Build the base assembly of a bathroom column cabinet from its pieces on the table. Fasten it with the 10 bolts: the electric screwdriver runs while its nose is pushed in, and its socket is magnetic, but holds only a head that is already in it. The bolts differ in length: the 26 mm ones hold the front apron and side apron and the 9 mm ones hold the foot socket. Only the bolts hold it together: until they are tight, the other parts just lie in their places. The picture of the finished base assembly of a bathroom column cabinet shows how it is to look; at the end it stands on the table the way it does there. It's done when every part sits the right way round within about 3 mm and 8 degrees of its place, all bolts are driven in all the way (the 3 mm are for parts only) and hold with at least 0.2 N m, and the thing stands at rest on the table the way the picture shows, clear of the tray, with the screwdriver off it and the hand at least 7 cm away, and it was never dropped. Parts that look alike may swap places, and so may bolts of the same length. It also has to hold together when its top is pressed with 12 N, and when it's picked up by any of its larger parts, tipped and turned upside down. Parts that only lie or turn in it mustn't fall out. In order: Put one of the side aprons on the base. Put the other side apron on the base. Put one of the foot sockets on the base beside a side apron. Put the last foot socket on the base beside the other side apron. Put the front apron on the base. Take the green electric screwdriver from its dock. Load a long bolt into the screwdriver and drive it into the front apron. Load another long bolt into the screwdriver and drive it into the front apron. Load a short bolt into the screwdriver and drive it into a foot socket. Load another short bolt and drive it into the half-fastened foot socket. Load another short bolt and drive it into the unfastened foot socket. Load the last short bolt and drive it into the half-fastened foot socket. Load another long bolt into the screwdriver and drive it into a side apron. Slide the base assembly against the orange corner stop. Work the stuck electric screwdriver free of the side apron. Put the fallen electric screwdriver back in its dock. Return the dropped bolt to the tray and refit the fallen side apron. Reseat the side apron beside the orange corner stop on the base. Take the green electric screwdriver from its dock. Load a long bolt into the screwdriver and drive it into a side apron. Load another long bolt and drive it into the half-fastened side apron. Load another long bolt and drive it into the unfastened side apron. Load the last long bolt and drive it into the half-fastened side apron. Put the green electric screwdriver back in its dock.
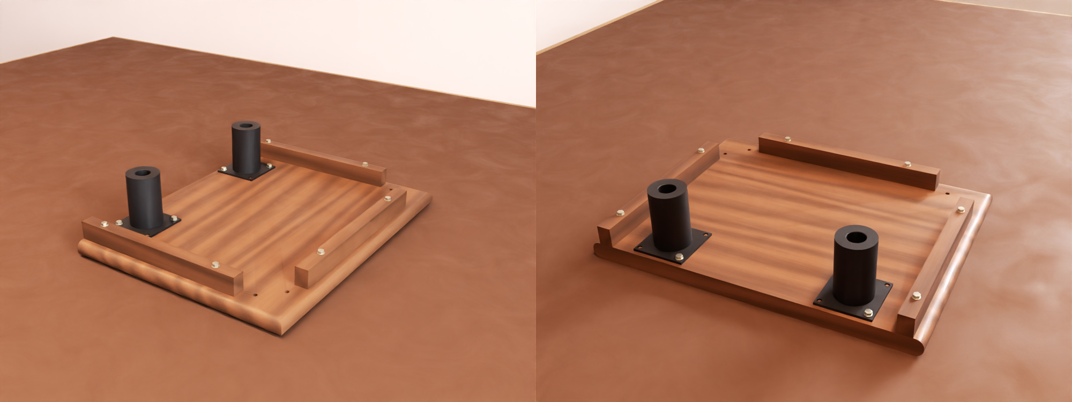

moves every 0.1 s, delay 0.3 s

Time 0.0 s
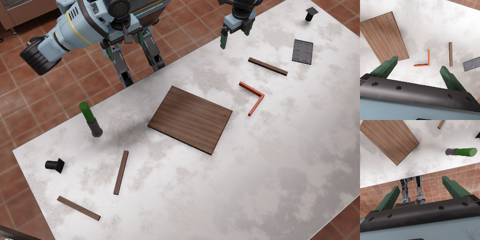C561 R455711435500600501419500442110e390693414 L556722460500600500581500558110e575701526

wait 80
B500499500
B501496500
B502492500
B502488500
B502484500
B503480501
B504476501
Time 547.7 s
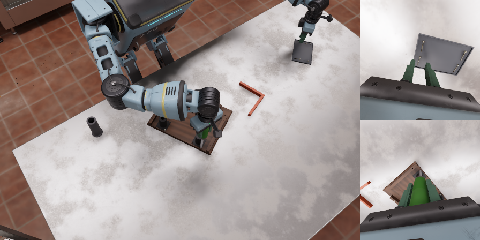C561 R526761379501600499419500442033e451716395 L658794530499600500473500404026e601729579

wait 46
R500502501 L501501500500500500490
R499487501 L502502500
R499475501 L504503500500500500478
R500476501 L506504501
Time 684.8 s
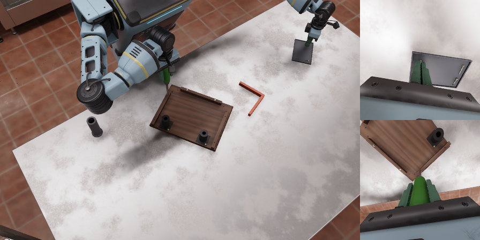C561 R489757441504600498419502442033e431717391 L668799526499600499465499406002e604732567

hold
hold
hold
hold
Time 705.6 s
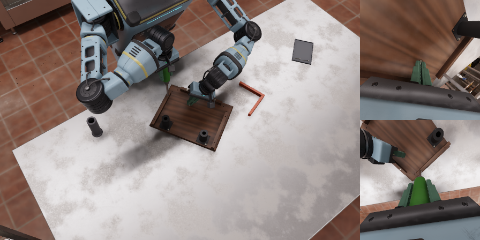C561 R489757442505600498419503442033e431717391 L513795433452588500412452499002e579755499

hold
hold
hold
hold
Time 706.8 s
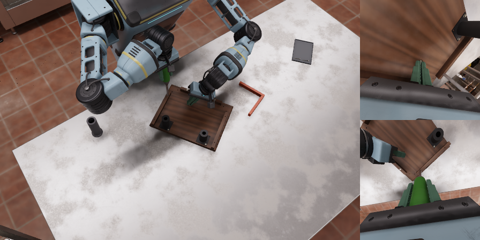C561 R489756441505600498419503442033e431717391 L513795433452588500412452498002e579755499

hold
hold
hold
hold
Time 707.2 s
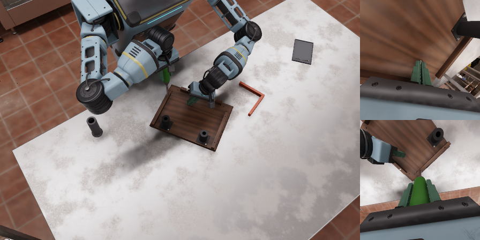C561 R489757441505600498419503442033e431717391 L513795433452588500412452498002e579755499

hold
hold
hold
hold
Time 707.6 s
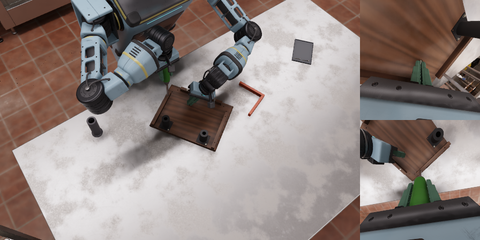C561 R489757441505600498419503442033e431717391 L513795433452588500412452498002e579755499

hold
hold
hold
hold
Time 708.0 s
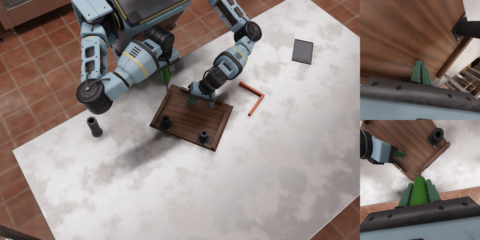C561 R489757441504600498419502442033e431717391 L513795433452588500412452498002e579755499

hold
hold
hold
hold
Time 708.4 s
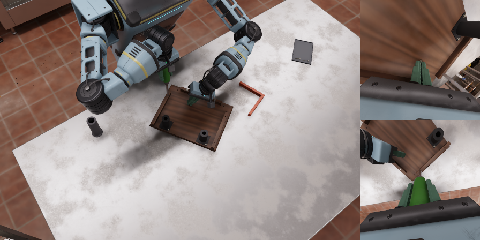C561 R489757441505600498419503442033e431717391 L513795433452588500412452498002e579755499

hold
hold
hold
hold
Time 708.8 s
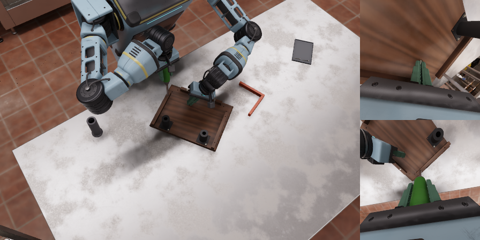C561 R489757441504600498419502442033e431717391 L513795433452588500412452498002e579755499

hold
hold
hold
hold
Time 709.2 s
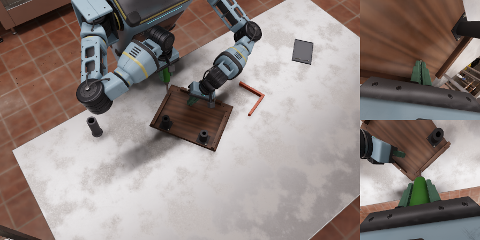C561 R489757441505600498419503442033e431717391 L513795433452588500412452498002e579755499

hold
hold
hold
hold
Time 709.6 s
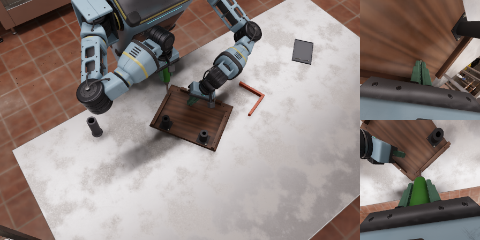C561 R489757441505600498419503442033e431717391 L513795433452588500412452498002e579755499

hold
hold
hold
hold
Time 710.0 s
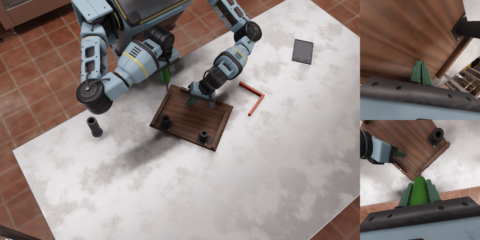C561 R489757441505600498419503442033e431717391 L513795433452588500412452498002e579755499

hold
hold
hold
hold
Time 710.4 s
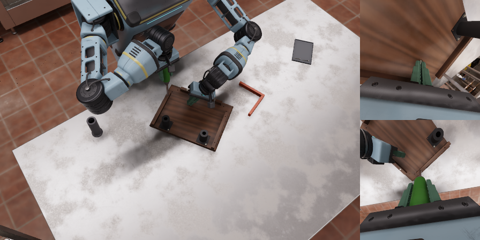C561 R489757441505600498419503442033e431717391 L513795433452588500412452498002e579755499

hold
hold
hold
hold
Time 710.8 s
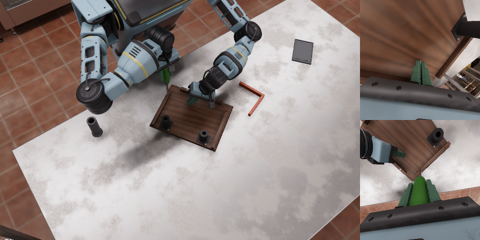C561 R489757441505600498419503442033e431717391 L513795433452588500412452498002e579755499

hold
hold
hold
hold
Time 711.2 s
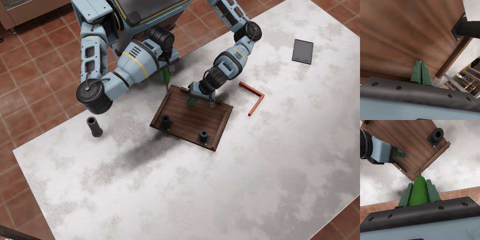C561 R489757441505600498419503442033e431717391 L513795433452588500412452498002e579755499

hold
hold
hold
hold
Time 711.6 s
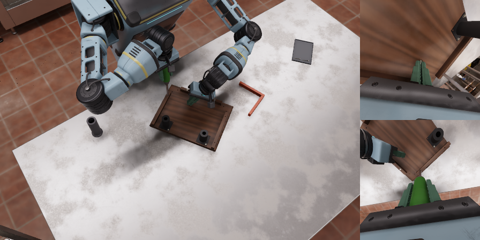C561 R489757441505600498419503442033e431717391 L513795433452588500412452498002e579755499

hold
hold
hold
hold
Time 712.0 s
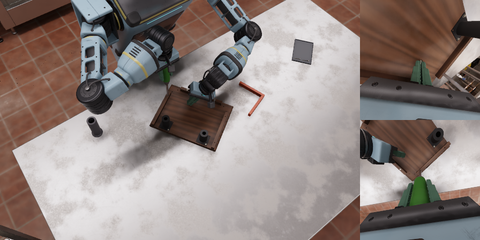C561 R489757441504600498419502442033e431717391 L513795433452588500412452498002e579755499

hold
hold
hold
hold
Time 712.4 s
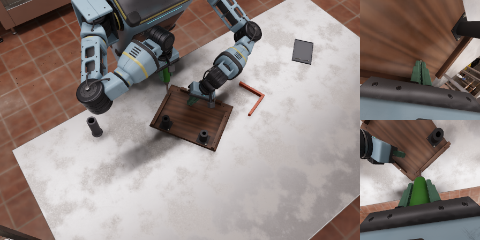C561 R489757441505600498419503442033e431717391 L513795433452588500412452498002e579755499

hold
hold
hold
hold
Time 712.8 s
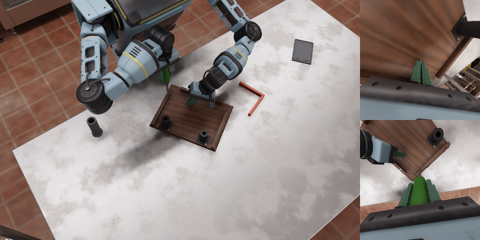C561 R489757441504600498419502442033e431717391 L513795433452588500412452498002e579755499

hold
hold
hold
hold
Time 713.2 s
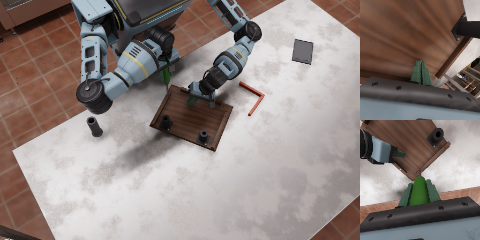C561 R489757441505600498419503442033e431717391 L513795433452588500412452498002e579755499

hold
hold
hold
hold
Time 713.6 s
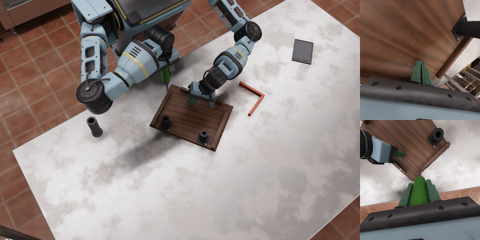C561 R489757441504600498419502442033e431717391 L513795433452588500412452498002e579755499

hold
hold
hold
hold
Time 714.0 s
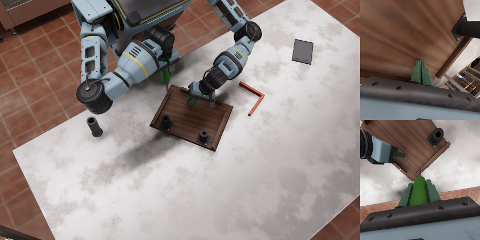C561 R489757441505600498419503442033e431717391 L513795433452588500412452498002e579755499

hold
hold
hold
hold
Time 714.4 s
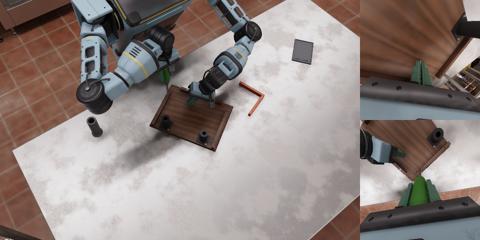C561 R489757441505600498419503442033e431717391 L513795433452588500412452498002e579755499

hold
hold
hold
hold
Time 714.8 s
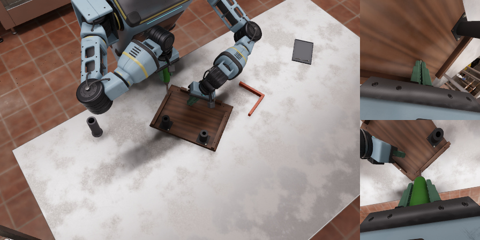C561 R489757441505600498419503442033e431717391 L513795433452588500412452498002e579755499

hold
hold
hold
hold
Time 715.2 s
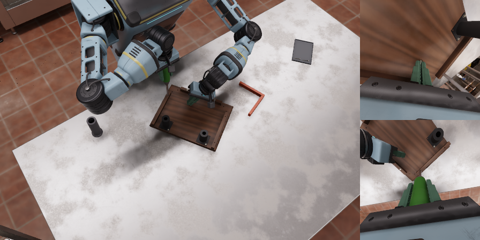C561 R489757441505600498419503442033e431717391 L513795433452588500412452498002e579755499

hold
hold
hold
hold
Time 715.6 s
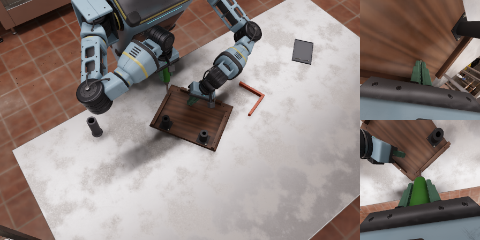C561 R489757441505600498419503442033e431717391 L513795433452588500412452498002e579755499

hold
L500502500
L500505500
L500508500
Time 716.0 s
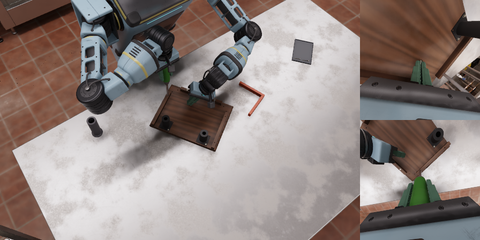C561 R489757441505600498419503442033e431717391 L513795433452588500412452498002e579755499

L500509500
L500510500
R501499499500500499500 L500511500
L500511500
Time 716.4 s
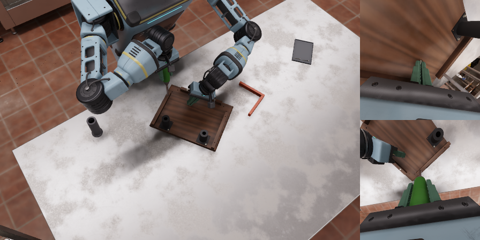C561 R489757442505600498419503442033e431717391 L513795433452588500412452499002e579755499

L500512500
hold
hold
hold
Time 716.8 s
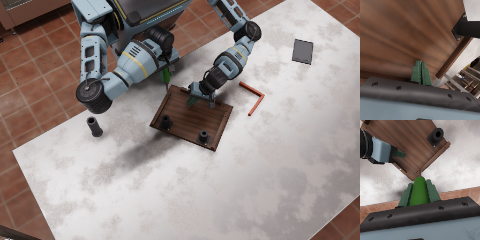C561 R489757442505600498419503442033e431717391 L513795433451587499413451499002e579756500

hold
hold
hold
hold
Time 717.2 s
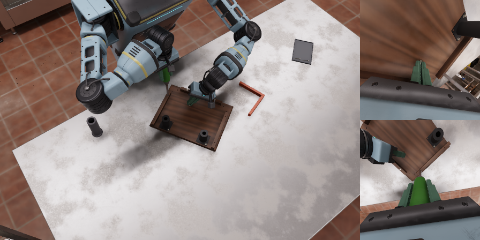C561 R489757442505600498419503442033e431717391 L513795433451587499413451499002e579756500

hold
hold
hold
R502499499500498500500
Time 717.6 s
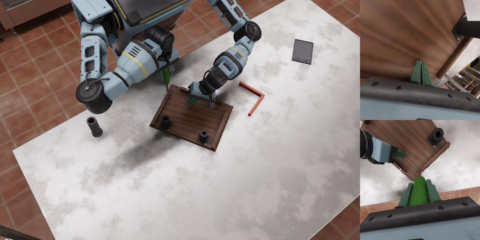C561 R489757442505600498419503442033e431717391 L513795433451587499413451499002e579756500

R502499499500495500500
R501499499500493499500
R501499499500493499500
R502499499499493499500
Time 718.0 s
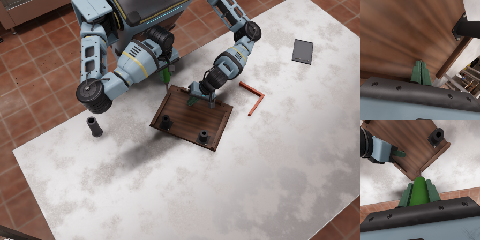C561 R489757442505600498421502439033e431717391 L513795433452587499413451499002e579756500

R502499499500493499500
R502499499500493499500
R502500499500493499500
R501500499500493499500
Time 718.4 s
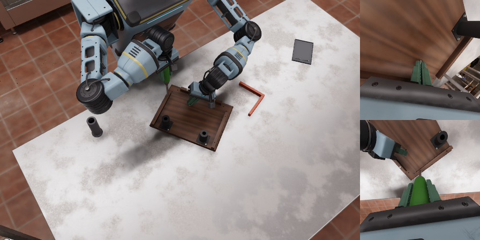C561 R489757442505600498428502431033e431718391 L513795433451587499413451499002e579756500

R501500499500493499500
R501500499500493499500
R501499499500493500500
R501499500500493499500
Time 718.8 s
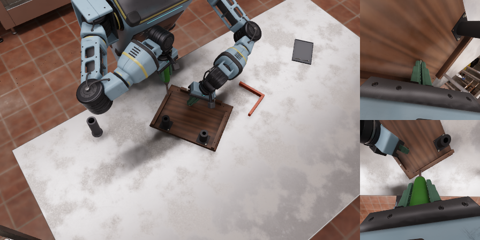C561 R489757442505600498435502424033e431718391 L513795433451587499413451499002e579756500

R501499500500493499500
R501499500500493500500
R501500499500494500500
R501500499500496499500
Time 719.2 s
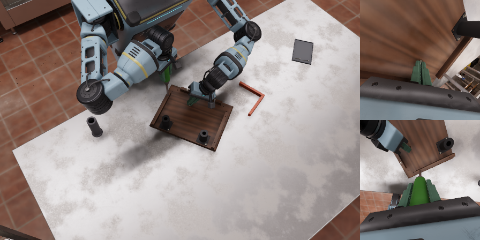C561 R489757442505600498444501417033e431719391 L513795433451587499413451499002e579756500

hold
hold
hold
hold
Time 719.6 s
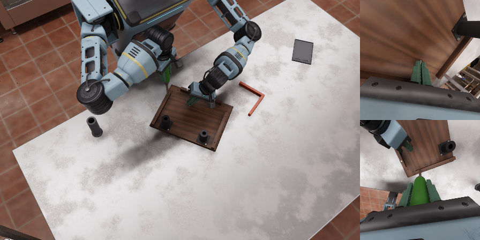C561 R489757442506600498449501414033e431719391 L513795433451587499413451499002e579756500

hold
hold
hold
hold
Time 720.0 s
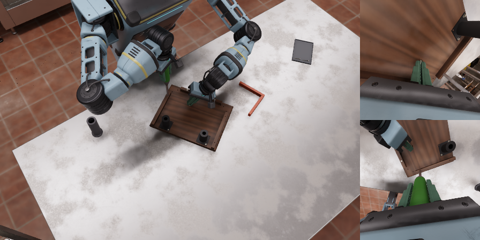C561 R489757442505600498449501414033e431719391 L513795433451587499413451499002e579756500

hold
hold
hold
hold
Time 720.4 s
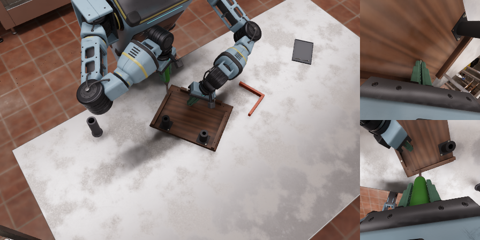C561 R489757442506600498449501414033e431719391 L513795433451587499413451499002e579756500

hold
hold
hold
hold
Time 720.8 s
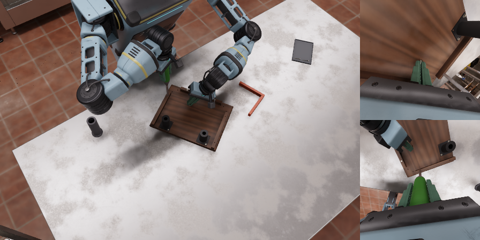C561 R489757442505600498449501414033e431719391 L513795433451587499413451499002e579756500

hold
hold
hold
hold
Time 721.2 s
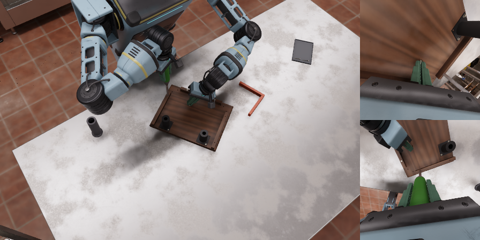C561 R489757442506600498449501414033e431719391 L513795433451587499413451499002e579756500

hold
hold
hold
hold
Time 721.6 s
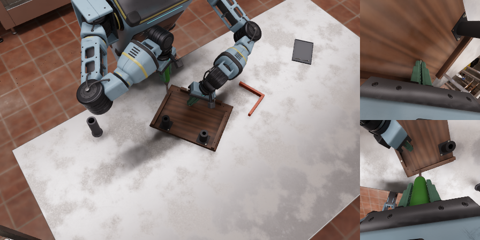C561 R489757442506600498449501414033e431719391 L513795433451587499413451499002e579756500

hold
hold
hold
hold
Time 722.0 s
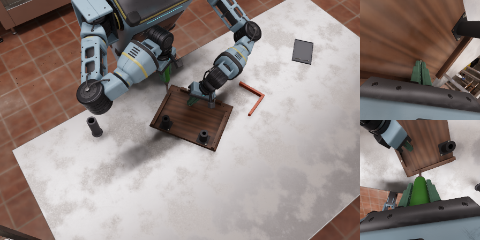C561 R489757442506600498449501414033e431719391 L513795433451587499413451499002e579756500

hold
hold
hold
hold
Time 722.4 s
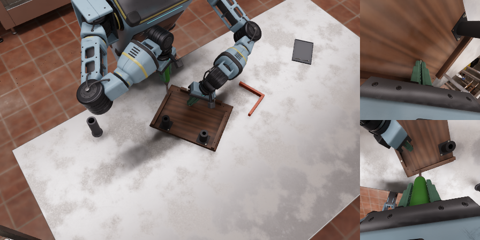C561 R489757442506600498449501414033e431719391 L513795433451587499413451499002e579756500

hold
hold
hold
hold
